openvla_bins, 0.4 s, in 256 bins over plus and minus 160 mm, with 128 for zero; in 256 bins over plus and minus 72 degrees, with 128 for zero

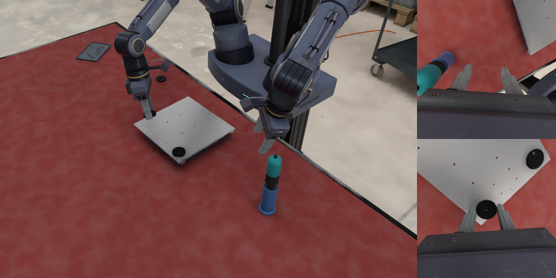R -187 -87 1247, 16 82 55, 5 55 -83, 40. L 139 0 1049, -21 59 78, -14 -81 58, 58. Base. Camera 872, 0 -74 -67

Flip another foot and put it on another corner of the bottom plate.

120 145 144 141 115 136 2 138 138 125 113 142 120 134 128 128 128
